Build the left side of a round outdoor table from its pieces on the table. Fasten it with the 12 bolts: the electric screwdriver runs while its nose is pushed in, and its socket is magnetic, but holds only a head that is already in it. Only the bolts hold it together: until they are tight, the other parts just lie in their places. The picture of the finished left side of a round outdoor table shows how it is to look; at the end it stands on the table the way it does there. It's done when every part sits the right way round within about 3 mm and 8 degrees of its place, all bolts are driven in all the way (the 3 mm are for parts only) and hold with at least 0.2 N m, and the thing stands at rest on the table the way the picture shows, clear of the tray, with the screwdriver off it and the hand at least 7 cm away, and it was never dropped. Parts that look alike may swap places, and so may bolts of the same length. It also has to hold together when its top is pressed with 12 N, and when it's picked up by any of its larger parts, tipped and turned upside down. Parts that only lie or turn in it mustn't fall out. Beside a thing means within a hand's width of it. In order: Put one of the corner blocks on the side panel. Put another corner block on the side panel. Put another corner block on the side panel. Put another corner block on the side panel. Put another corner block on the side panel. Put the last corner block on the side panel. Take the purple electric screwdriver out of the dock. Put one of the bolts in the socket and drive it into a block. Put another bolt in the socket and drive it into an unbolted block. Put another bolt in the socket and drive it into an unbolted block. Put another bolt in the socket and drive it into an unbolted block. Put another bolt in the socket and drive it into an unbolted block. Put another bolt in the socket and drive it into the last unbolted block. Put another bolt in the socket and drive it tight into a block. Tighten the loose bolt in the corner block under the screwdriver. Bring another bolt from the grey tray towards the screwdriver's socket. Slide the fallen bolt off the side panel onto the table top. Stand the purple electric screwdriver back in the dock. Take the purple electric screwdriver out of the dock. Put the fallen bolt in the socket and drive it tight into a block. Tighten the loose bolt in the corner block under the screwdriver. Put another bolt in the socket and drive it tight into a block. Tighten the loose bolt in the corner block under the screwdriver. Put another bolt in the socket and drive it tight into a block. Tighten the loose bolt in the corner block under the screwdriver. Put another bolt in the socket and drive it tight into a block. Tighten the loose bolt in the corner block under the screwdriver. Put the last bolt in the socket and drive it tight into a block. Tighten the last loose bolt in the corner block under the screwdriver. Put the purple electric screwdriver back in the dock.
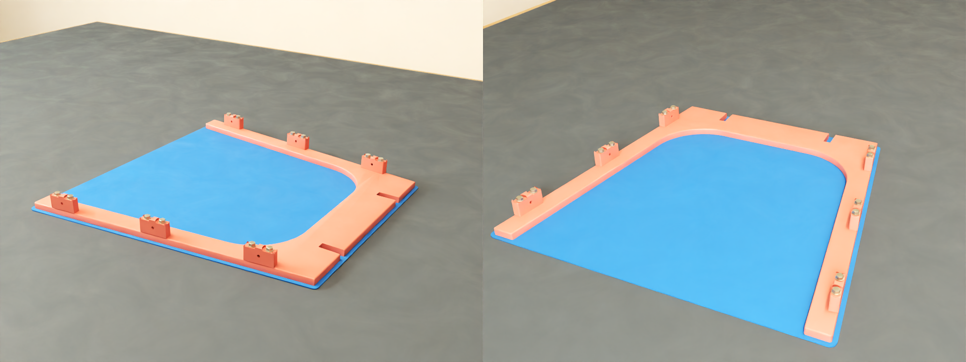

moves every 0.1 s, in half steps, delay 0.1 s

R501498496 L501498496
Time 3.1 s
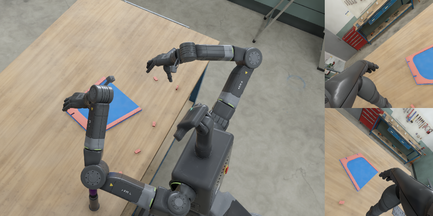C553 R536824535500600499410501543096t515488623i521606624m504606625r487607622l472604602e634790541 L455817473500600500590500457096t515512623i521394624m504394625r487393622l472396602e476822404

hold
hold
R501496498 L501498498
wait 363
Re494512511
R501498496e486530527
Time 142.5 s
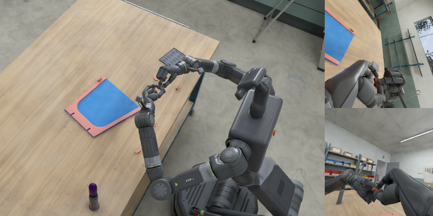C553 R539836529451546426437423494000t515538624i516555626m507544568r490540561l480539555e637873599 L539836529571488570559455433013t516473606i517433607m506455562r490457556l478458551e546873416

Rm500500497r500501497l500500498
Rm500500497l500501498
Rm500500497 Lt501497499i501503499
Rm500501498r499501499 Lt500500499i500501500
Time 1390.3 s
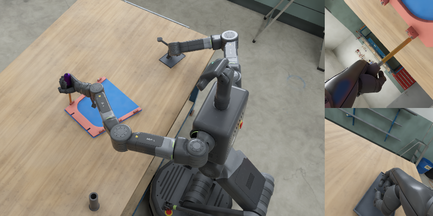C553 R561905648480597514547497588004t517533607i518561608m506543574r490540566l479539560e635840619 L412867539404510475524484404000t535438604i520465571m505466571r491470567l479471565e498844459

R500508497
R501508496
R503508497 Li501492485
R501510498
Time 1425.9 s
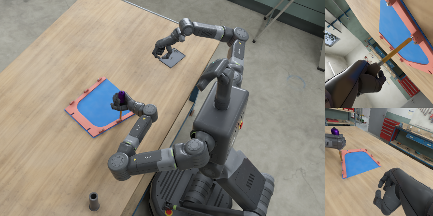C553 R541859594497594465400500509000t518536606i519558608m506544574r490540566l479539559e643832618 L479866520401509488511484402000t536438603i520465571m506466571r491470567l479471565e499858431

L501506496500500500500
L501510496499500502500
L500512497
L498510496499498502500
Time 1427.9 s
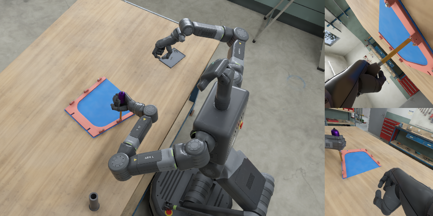C553 R542859594497594465400500509000t518536606i519558608m506544574r490540566l479539559e643832618 L479868520401509487512485402000t536438603i520465571m505466571r491470567l479471565e500859431

hold
L498504496
hold
L499504494
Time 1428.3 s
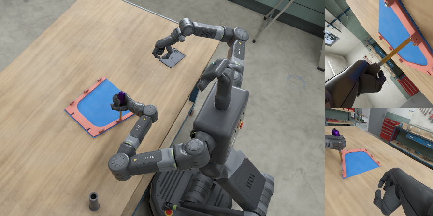C553 R542859594497594465400500509000t518536606i519558608m506544574r490540566l479539559e643832618 L479868520401509487511485402000t536438603i520465571m505466571r491470567l479471565e500859431

hold
Ll500489482
hold
hold
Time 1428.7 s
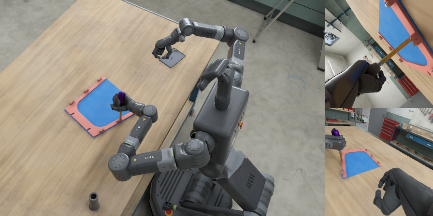C553 R542859594497594465400500509000t518536606i519558608m506544574r490540566l479539559e643832618 L479868520401509487512485402000t536438603i520465571m505466571r491470567l479471565e500859431

hold
hold
hold
hold
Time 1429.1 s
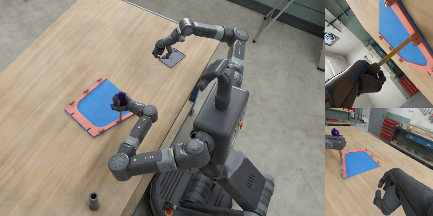C553 R542859594497594465400500509000t518536606i519558608m506544574r490540566l479539559e643832618 L479868520401509487512485402000t536438603i520465571m505466571r491470567l479471565e500859431

hold
hold
hold
Li502491486
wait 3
L499506494
L499508494
L499508494
L499508494
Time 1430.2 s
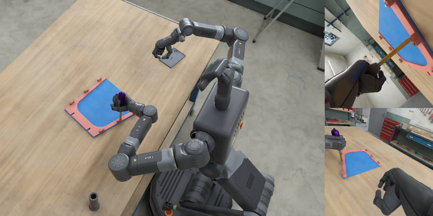C553 R542859594497594465400500509000t518536606i519558608m506544574r490540566l479539559e643832618 L479868520401509487512485402000t536438603i520465571m506466571r491470567l479471565e500859431

hold
hold
hold
hold
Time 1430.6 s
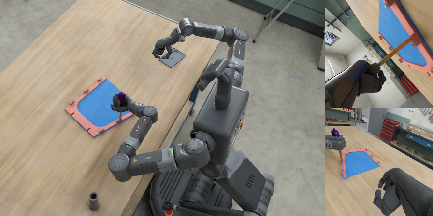C553 R542859594497594465400500509000t518536606i519558608m506544574r490540566l479539559e643832618 L479868520401510487512485402000t536438603i520465571m506466571r491470567l479471565e500859430

hold
L500506497l499490483
L500508497
Li501491486
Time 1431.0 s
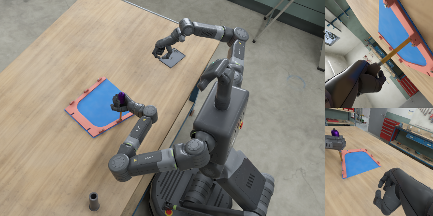C553 R542859594497594465400500509000t518536606i519558608m506544574r490540566l479539559e643832618 L479868520401510487512485402000t536438603i520465571m506466571r491470567l479471565e500859431

hold
hold
L501508496
hold
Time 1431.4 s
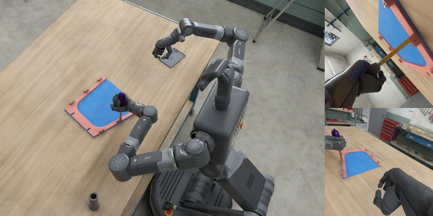C553 R542859594497594465400500509000t518536606i519558608m506544574r490540566l479539559e643832618 L479869520401510487512485402000t536438603i520465571m505466571r491470567l479471565e500860431

Lr498489485
hold
hold
hold
